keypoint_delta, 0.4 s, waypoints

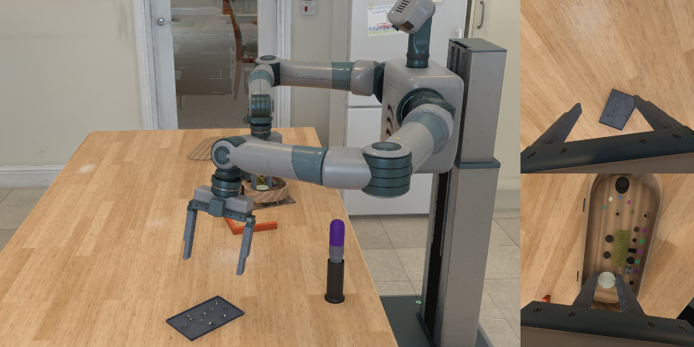R -4 755 1853, 0 100 0, 93 0 37, 41. L -114 704 1260, -18 98 -11, 93 13 -34, 123. Base. Camera 1562, 0 36 93, 100 1 0

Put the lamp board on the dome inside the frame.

R500500500506500503494500498 L490536425442469403511508527 B500500500
